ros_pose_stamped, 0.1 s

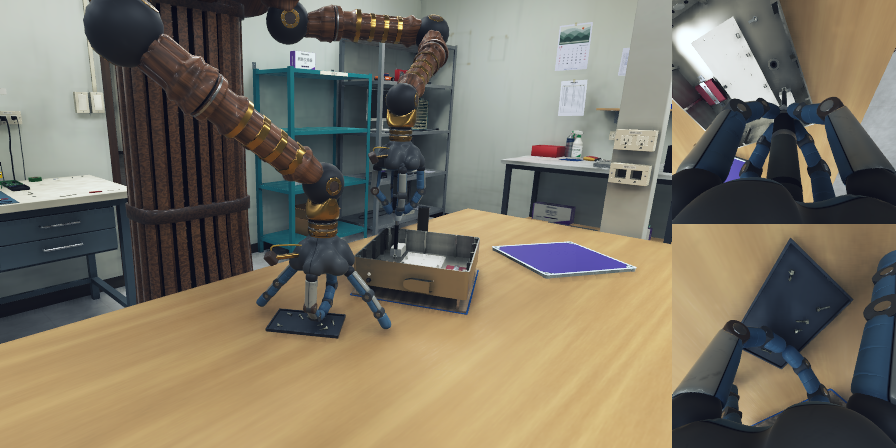R 587 -93 771, -1 0 -100, -43 90 0, 0, tips 0 -10 162, 140 0 163, 0 10 163, -137 0 165. L 502 271 936, 0 1 -100, -71 -71 -1, 22, tips 0 20 178, 20 -2 177, -3 -22 177, -22 3 177. Base. Camera 1220 -706 1198, -67 70 -25, 72 70 1
right_pose: {position: {x: 0.5875, y: -0.0927, z: 0.7712}, orientation: {x: 0.220, y: -0.976, z: 0.000, w: 0.003}}
right_gripper: {position: 0.0002}
right_thumb: {thumb_x: 0.0000, thumb_y: -0.0102, thumb_z: 0.1625}
right_index: {index_x: 0.1398, index_y: 0.0001, index_z: 0.1631}
right_middle: {middle_x: 0.0004, middle_y: 0.0097, middle_z: 0.1627}
right_ring: {ring_x: -0.1368, ring_y: 0.0001, ring_z: 0.1650}
left_pose: {position: {x: 0.5022, y: 0.2710, z: 0.9364}, orientation: {x: -0.924, y: 0.383, z: 0.001, w: 0.003}}
left_gripper: {position: 0.0222}
left_thumb: {thumb_x: 0.0000, thumb_y: 0.0201, thumb_z: 0.1778}
left_index: {index_x: 0.0201, index_y: -0.0020, index_z: 0.1771}
left_middle: {middle_x: -0.0035, middle_y: -0.0216, middle_z: 0.1771}
left_ring: {ring_x: -0.0219, ring_y: 0.0026, ring_z: 0.1775}
base: {forward: 0.0000, left: 0.0000, turn_left: 0.000}

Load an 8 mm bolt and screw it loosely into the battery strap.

right_pose: {position: {x: 0.5864, y: -0.0928, z: 0.7776}, orientation: {x: 0.220, y: -0.976, z: 0.000, w: 0.003}}
right_gripper: {position: 0.0000}
right_thumb: {thumb_x: 0.0000, thumb_y: -0.0087, thumb_z: 0.1612}
right_index: {index_x: 0.1378, index_y: 0.0000, index_z: 0.1651}
right_middle: {middle_x: 0.0004, middle_y: 0.0070, middle_z: 0.1606}
right_ring: {ring_x: -0.1308, ring_y: 0.0001, ring_z: 0.1690}
left_pose: {position: {x: 0.5021, y: 0.2711, z: 0.9373}, orientation: {x: -0.924, y: 0.383, z: 0.001, w: 0.003}}
left_gripper: {position: 0.0071}
left_thumb: {thumb_x: 0.0000, thumb_y: -0.0041, thumb_z: 0.1617}
left_index: {index_x: -0.0129, index_y: -0.0018, index_z: 0.1531}
left_middle: {middle_x: -0.0010, middle_y: 0.0113, middle_z: 0.1541}
left_ring: {ring_x: 0.0122, ring_y: 0.0013, ring_z: 0.1535}
base: {forward: 0.0000, left: -0.0001, turn_left: 0.000}
